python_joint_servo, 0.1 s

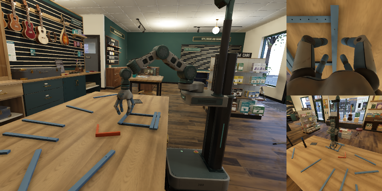R joints -45 24 52 76 0 52 75, 621 293 62, 0 0 -100, 59 -81 0, 63, tips 0 -40 157, 41 0 158, 0 42 158, -42 0 158. Torso joints 589. Base. Camera 474 1295 398, 2 -98 -21, -100 -3 4
arm.servo_j([-0.794, 0.422, 0.916, 1.320, -0.007, 0.902, 1.311])
arm.gripper.move(0.063)
arm.move_thumb(0.000, -0.040, 0.157)
arm.move_index(0.041, 0.000, 0.158)
arm.move_middle(0.000, 0.042, 0.158)
arm.move_ring(-0.042, 0.000, 0.158)
torso.move(0.589)
base.move(0.000, 0.000, 0.000)

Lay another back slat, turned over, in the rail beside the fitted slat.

arm.servo_j([-0.792, 0.425, 0.925, 1.328, -0.007, 0.886, 1.307])
arm.gripper.move(0.060)
arm.move_thumb(0.000, -0.038, 0.157)
arm.move_index(0.039, 0.000, 0.158)
arm.move_middle(0.000, 0.040, 0.158)
arm.move_ring(-0.039, 0.000, 0.158)
